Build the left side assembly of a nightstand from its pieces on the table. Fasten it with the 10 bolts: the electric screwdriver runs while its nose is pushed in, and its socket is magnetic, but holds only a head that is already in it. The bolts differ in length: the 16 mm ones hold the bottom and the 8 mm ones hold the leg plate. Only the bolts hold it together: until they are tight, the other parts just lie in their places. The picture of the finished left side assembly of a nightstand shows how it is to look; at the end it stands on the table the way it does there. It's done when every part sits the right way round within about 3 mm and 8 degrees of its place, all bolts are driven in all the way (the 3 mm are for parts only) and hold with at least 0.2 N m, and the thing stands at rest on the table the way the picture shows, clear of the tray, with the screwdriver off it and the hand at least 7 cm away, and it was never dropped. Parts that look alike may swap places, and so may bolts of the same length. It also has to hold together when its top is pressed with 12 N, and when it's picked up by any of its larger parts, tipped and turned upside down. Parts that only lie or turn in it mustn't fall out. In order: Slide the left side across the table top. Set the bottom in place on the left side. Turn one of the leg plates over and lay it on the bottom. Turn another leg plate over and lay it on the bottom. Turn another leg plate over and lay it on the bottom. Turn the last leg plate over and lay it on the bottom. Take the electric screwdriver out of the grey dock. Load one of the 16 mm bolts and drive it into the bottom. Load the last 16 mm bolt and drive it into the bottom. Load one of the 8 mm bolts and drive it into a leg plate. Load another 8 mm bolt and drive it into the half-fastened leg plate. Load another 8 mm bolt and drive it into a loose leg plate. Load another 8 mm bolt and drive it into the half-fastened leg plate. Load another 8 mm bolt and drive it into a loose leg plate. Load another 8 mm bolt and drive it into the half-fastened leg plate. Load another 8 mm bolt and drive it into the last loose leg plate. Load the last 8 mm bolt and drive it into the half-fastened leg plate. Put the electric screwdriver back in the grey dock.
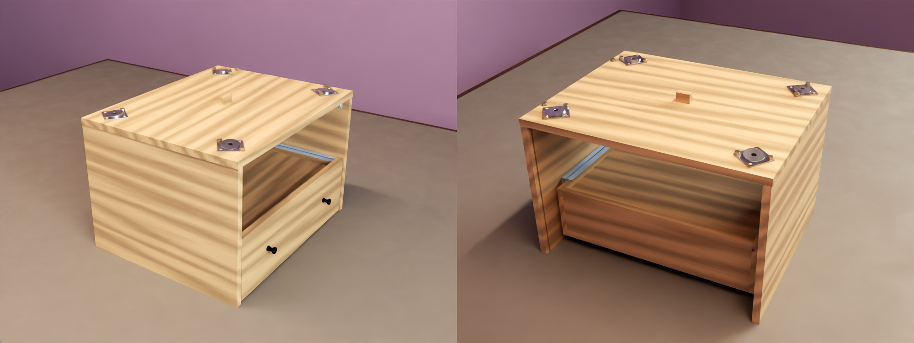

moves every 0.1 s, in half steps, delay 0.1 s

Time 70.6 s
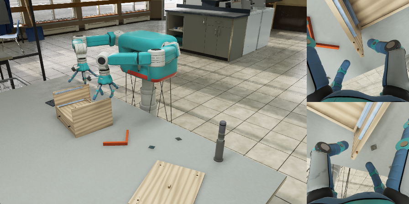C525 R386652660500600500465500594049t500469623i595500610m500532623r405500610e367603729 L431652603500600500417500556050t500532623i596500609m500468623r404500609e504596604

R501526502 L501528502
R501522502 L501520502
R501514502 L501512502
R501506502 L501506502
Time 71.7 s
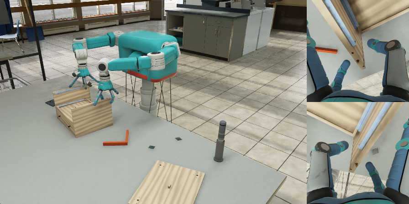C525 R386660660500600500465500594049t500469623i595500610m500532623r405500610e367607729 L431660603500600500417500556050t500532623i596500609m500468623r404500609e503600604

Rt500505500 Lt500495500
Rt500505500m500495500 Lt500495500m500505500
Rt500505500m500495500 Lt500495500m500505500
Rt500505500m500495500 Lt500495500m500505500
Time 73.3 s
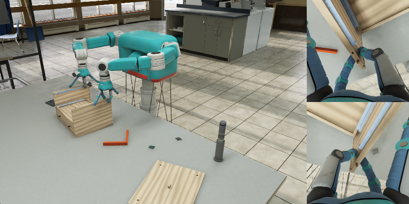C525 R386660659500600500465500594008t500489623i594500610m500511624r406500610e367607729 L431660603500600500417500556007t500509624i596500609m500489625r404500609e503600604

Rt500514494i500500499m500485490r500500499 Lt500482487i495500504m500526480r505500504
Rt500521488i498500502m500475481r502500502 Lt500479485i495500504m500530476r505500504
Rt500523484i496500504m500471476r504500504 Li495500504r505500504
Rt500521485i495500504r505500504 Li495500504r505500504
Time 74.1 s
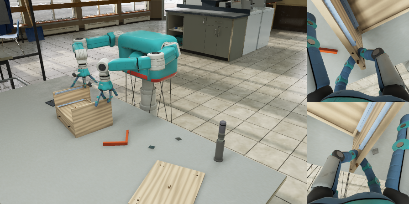C525 R386660659500600500465500594003t500492623i585500617m500509623r415500617e367607729 L431660603500600500417500556003t500508622i585500617m500491623r415500617e503600604

Ri496500502r504500502 Li494500503r506500503
Li494500503r506500503
Ri496500502r504500502 Li495500502r505500502
Ri496500502r504500502
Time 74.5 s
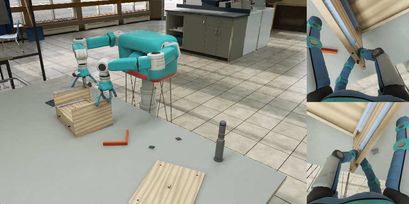C525 R386660659500600500465500594003t500492623i582500619m500509623r418500619e367607729 L431660603500600500417500556003t500508622i579500620m500491623r421500620e503600604

Ri496500502r504500502 Li498500501r502500501
R501494502i496500502r504500502 L500494500m500529478
R498492501 L497490500499498498500
R496488498i497500501r503500501 L496488498
R496488498 L496488498
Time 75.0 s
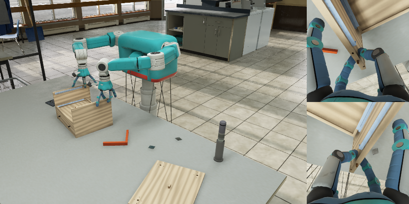C525 R385660659500600500465500594003t500492623i577500621m500509623r423500621e367607729 L431660603500600500417500556003t500508622i576500622m500491623r424500622e503600604

R504490502498500501500r501500500 L503490500
R512490506 L512490506
R521490512500498500500 L525490514500498500500
R530492517 L536492521
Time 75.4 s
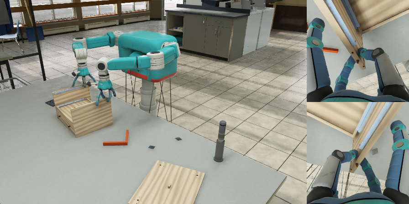C525 R386659659500600500465500594003t500492623i575500622m500509623r425500622e367607729 L431659602501600500417501555003t500508622i575500622m500491623r425500622e503600604

R538494521500498500500 L545494524500496500500e542488489
R544494522500496500500 L553494528500494500500
R548494524 L557494530
R551496524500498500500 L560496530500496500500
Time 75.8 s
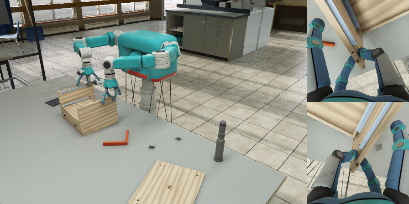C525 R393658663500600500463500593003t500492623i575500622m500509623r425500622e366606730 L439658607500600500415500553003t500508623i575500622m500491623r425500622e512597601

R549494526500496500500 L558496531500496500500
R549494526500496500500 L558496531500496500500
R548494524500496500500 L558494531500496500500
R550494523 L558494531500494500500
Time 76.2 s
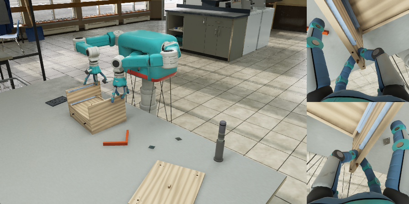C525 R404658668500600500460500592003t500492623i575500622m500509623r425500622e366606730 L452658613500600499414500551003t500508623i575500622m500491623r425500622e522596599

R550494523500496500500 L559496528m500528478
R550494523t500521486 L557496530502496499500
R550494523500496500500 L557494530502496499500e544486505
R550494523m500471476 L558494531500496500500
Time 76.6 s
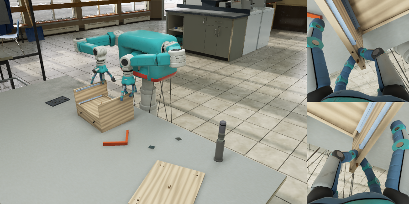C525 R413658672500600500458500591003t500492623i575500622m500509623r425500622e368607728 L462658619500600499413500549003t500508623i575500622m500491623r425500622e533595599

R548494524500498500500 L557494532500496500500
R548492524500496500500 L556492531500494500500t500479485
R544496522500496500500 L550496527
R538496517 L542496523502496499500
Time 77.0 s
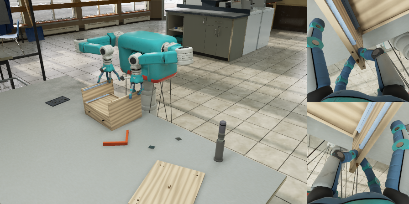C525 R424658677500600500455500589003t500492623i575500622m500509623r425500622e370608725 L476658626500600499411500546003t500508623i575500622m500491623r425500622e543592601

R531498514500498500500 L534498519
R525500514 L528500517
R516500511 L520500513
R509500508 L512500509
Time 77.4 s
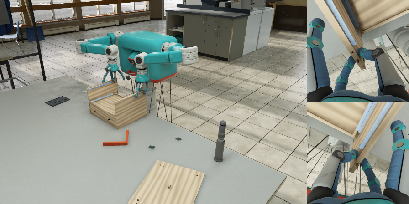C525 R431659680500600500453500588003t500493623i575500622m500509623r425500622e372608722 L483659630500600500410500544003t500508622i575500622m500491623r425500622e549592602

R506500505 L506500505
R505500504 L505500504
hold
hold
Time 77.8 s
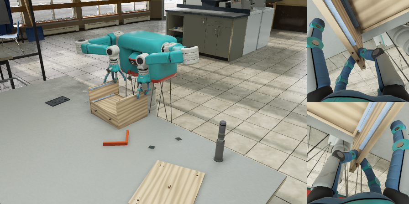C525 R432660681500600500453500588003t500493623i575500622m500509623r425500622e373609722 L484660631500600500410500545003t500508622i575500622m500491623r425500622e550592602

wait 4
R501492502 L501498502t500480486
Lt500488492m500520487
Lt500512505i499500501m500493503r501500501
Lt500543507i498500501m500463507r502500501
Lt500560501i497500501m500446502r503500501
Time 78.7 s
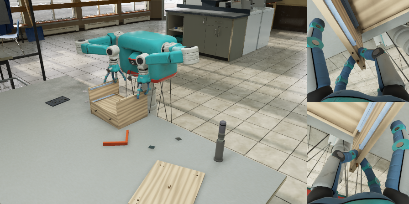C525 R432660681500600500453500588003t500492623i575500622m500509623r425500622e373609722 L484660631500600500410500544006t500509623i575500622m500490623r425500622e549592602

Lt500544498i498500501m500453500r502500501
Lt500525494m500467494
Lt500512496m500481495
R501494502 Lt500508497
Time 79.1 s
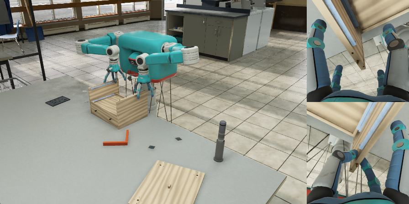C525 R432660681500600500453500588003t500492623i575500622m500509623r425500622e373609722 L484660631500600500410500544114t500566626i573500623m500438627r427500623e549592602

hold
Lt500501499
R501500502t500518488i501500500m500475482
Rt500506496i505500498m500485490r495500498 Lt500499500
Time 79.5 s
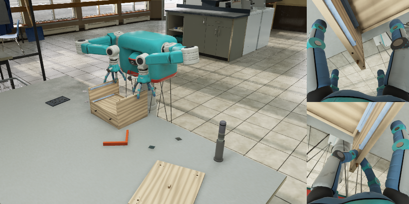C525 R432660681500600500453500588003t500492623i575500622m500509623r425500622e373609722 L484660631500600500410500544126t500573623i573500623m500428623r427500623e549592602

Rt500478506i512500493m500516505r488500494
Rt500450505i514500492m500544505r486500492
Rt500441500i514500491m500553503r484500489
Ri511500491m500548497
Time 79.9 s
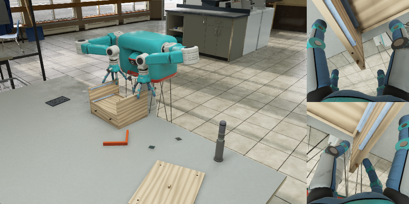C525 R432660681500600500453500588038t500471629i585500617m500523627r415500617e373609722 L484660631500600500410500544126t500573623i573500623m500428623r427500623e549592602

Rt500479494i507500494m500530494
hold
R501496502t500496498
Rr499500499
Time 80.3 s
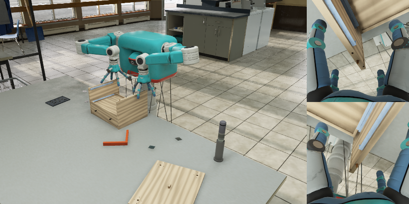C525 R432660681500600500453500589126t500428623i596500609m500571624r404500609e373609722 L484660631500600500410500544126t500572623i573500623m500428623r427500623e549592602

Rt500499500
hold
hold
hold
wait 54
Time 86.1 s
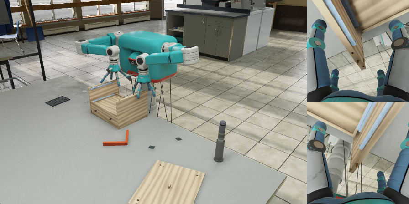C525 R433660682500600500453500588126t500427623i596500608m500572623r404500608e373609722 L484660631500600500410500544126t500572623i573500623m500428623r427500623e549592602

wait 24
Rt500505500m500496500 L501496502t500497500i497500500m500502500r503500500
R501492502t500504501i499500501m500494502r501500501 L501490502t500494502i493500502m500507502r507500502
R501484502t500512503i496500503m500482504r504500503 L501482502t500488503i483500504m500516504r517500504
R501472502t500521504i495500504m500469504r505500504 L503470500t500484503i476500504m500524504r524500504
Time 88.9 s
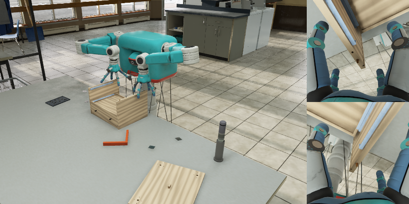C525 R433659682500600500453500588123t500431624i596500609m500568624r404500609e373609722 L484659631500600500410500544123t500568624i568500624m500432624r432500624e549592602

R500462503t500521503i495500504m500468502r505500504 L503458500t500504499i504500498m500495498r496500498
R498448504t500513500i495500504m500480499r505500504 L506442498m500488496
R498436504t500483496i504500497m500524496r496500496 L512432493e524462515
R499434506m500531496 L522426483
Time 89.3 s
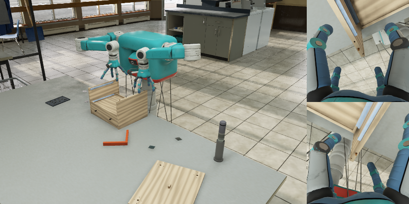C525 R432652682500600500453500589071t500452627i591500613m500537627r409500613e372604722 L485651631500600500410500544116t500566625i563500625m500437625r437500625e552588604

R498440507 L531426474t500501499
R496456505t500494498r498500499 L542436466
R498470501i501500499 L550446457
R501484502r499500500 L560456450
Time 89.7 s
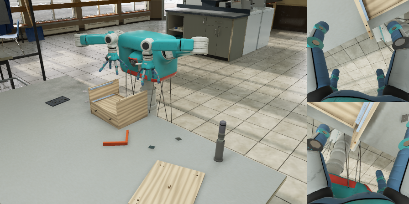C525 R431640683500600500453500589122t500432623i596500609m500567624r404500608e372597723 L493635624500600500410500544126t500570623i569500623m500431623r431500623e562581609

L563466448
R501496502 L566474445
L568482444
Rt500501500 L568488441
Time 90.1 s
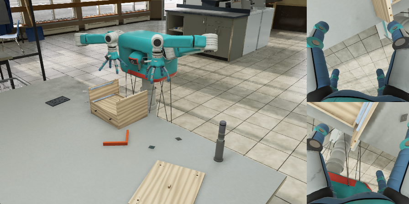C525 R431639683500600500453500588123t500431623i596500609m500568623r404500609e372596723 L505629614500600500410500544126t500570623i569500623m500430623r431500623e577579619

L570492443
L570496443e536504538
L570500443
L568502441
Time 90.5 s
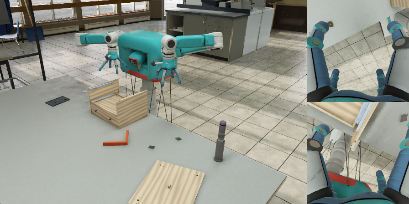C525 R431639683500600500453500588122t500432623i596500609m500568623r404500609e372596723 L521628599500600501410500544126t500570623i569500623m500430623r431500623e586579629

L568506441
L568508444497500500500
L568510444
L567508442
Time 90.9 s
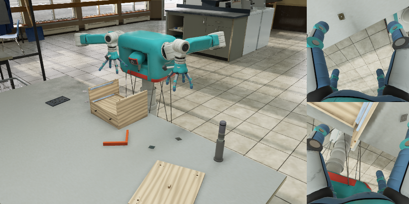C525 R431639683500600500453500589122t500432623i596500609m500568623r404500609e372596723 L536630586500600500410500544126t500570623i569500623m500430623r431500623e591579634

L567508442
L567510442
L568514444
L566516445
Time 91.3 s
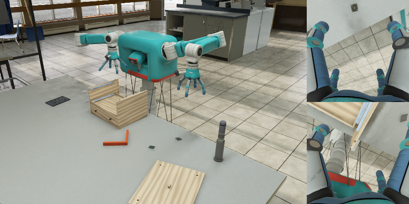C525 R431639683500600500453500589122t500432623i596500609m500568623r404500609e372596723 L551633574500600500410500544126t500570623i569500623m500430623r431500623e591579635

L565516444
L562516449
L552514456
L537508470
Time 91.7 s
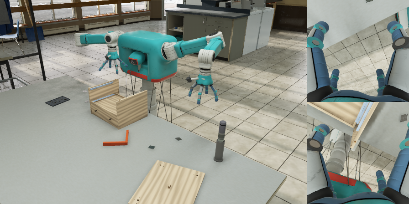C525 R431639683500600500453500589122t500432623i596500609m500568623r404500609e372596723 L565637562500600500410500544126t500570623i569500623m500430623r431500623e589580631

L524504482
hold
hold
L500496500
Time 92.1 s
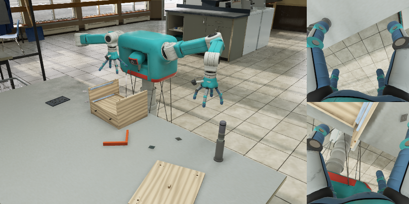C525 R431639683500600500453500589122t500432623i596500609m500568623r404500609e372596723 L569639558500600500410500544126t500570623i569500623m500430623r431500623e587581629

hold
hold
hold
hold
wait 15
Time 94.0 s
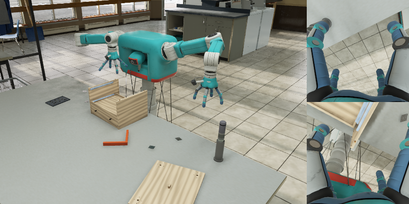C525 R431639683500600500453500588122t500432623i596500609m500568623r404500609e372596723 L569639558500600499410500544126t500570623i569500623m500430623r431500623e587581628

hold
hold
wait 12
R500496503 L497496500 B498500496
R496496505500502500500 L489496496500502500500 B496500489
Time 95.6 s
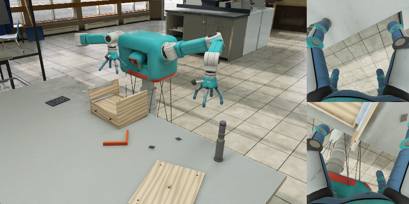C525 R431639683500600500453500588122t500432623i596500609m500568623r404500609e372596723 L569639558500600499410500544126t500570623i569500623m500430623r431500623e587581628

R494496512500504500500 L476496491500504500500 B494500480
R491498514500506500500 L465496487500506500500 B492500473
R490498516500506500500 L460498488500506500500 B489499467
R490498516500506500500 L460498489500506500500 B487498460
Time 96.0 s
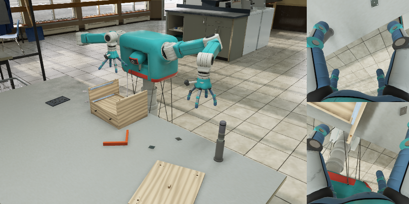C525 R430639689500600500460500592122t500432623i596500609m500568623r404500609e373596732 L558638554500600500414500551126t500570623i569500623m500430623r431500623e582582623

R490496519500506500500 L459496493500506500500 B485497452
R489496521500508500500 L455496495500506500500 B482496445
R487498521500508500500 L451498495500506500500 B480496436
R490496524500508500500 L448498496499508501500 B479495424
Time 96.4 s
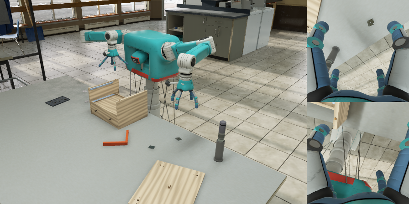C525 R429639702500600500475500597122t500432623i596500609m500568623r404500609e376596751 L535639550500600500422500563126t500570623i569500623m500430623r431500623e571583613

R488498527500508500500 L439496498500510500500 B478494416
R488498527500508500500 L439496501500510500500 B476494407
R492496527500508500500 L444498504500508500500e463500486 B475493399
R497496525500508500500 L454496507500506500500 B475491395
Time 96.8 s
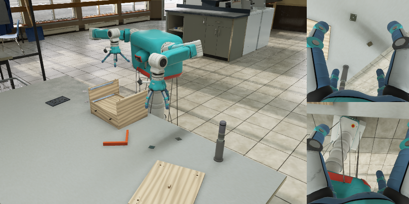C525 R431639724500600500497500600122t500432623i596500609m500568623r404500609e388596781 L499639551500600500439500579126t500570623i569500623m500430623r431500623e550585603

R496498521 L462496512500506500500 B474490392
R497498519500504500500 L473498512 B473488390
R499496515 L483496512497502501500 B474486389
R500496511 L489498511 B474485389
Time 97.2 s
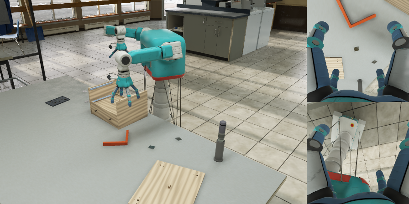C525 R440639748500600499525500597122t500432623i596500609m500568623r404500609e412596814 L459639564500600500463500593126t500570623i569500623m500430623r431500623e522585598

R501498511502502501500 L492498512500502500500 B474483386
R501498511 L493498513 B473481385
R502498511 L496498511 B473479387
R503496508 L503498506 B473477389
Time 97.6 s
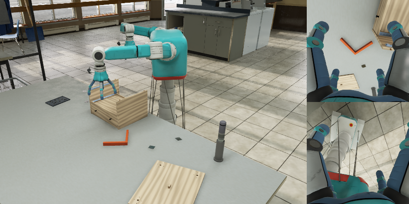C525 R455639768500600500549500587122t500432623i596500609m500568623r404500609e444596839 L426639585500600500488500599126t500570623i569500623m500430623r431500623e497585600

R502496504 L510498501 B474475391
R500496504500498500500 L510496500500498500500 B474474393
L510496499 B475471396
R500498502500498500500 L514496498500498500500 B476470400
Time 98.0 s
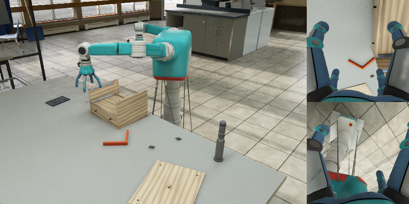C525 R474639783500600500568500574122t500432623i596500609m500568623r404500609e480596854 L403639611500600500511500599126t500570623i569500623m500430623r431500623e475585608

R500498500500496500500 L517498491 B476468404
R498498498500496500500 L518498488500496500500 B477466408
R497496497500496500500 L519498487 B479464413
R495498497500496500500 L518498484500496500500 B480463419
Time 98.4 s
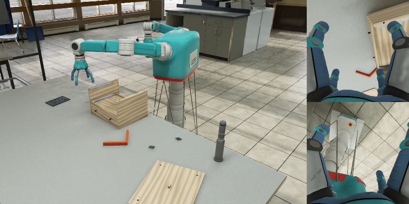C525 R489639790500600500578500562122t500432623i596500609m500568623r404500609e511597859 L391639632500600499527501596126t500570623i569500623m500430623r431500623e460584616

R494498496500496500500 L518498479502494499500 B481461423
R495496493500496500500 L520496475 B484460430
R493496494500494500500 L520498471500494500500 B486458438
R490498494500494500500 L521498470500494500500 B487457444
